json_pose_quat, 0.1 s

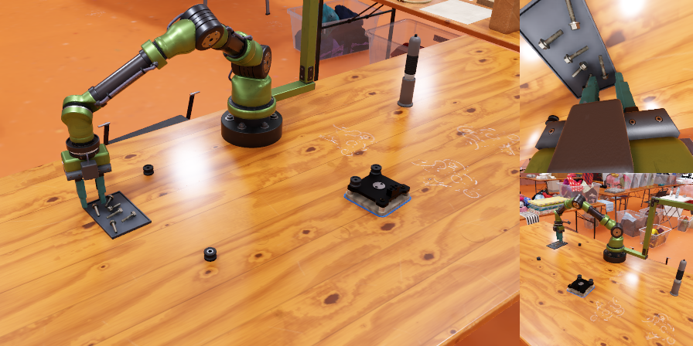R 84 -499 27, 1 0 -100, -20 -98 0, 30. Camera 1199 -852 815, -68 50 -54, 59 81 1
{"arm": {"position": [0.084, -0.499, 0.027], "rotation": [0.000, 0.995, -0.099, 0.003], "gripper": 0.030}}

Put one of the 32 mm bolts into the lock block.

{"arm": {"position": [0.084, -0.499, 0.021], "gripper": 0.020}}
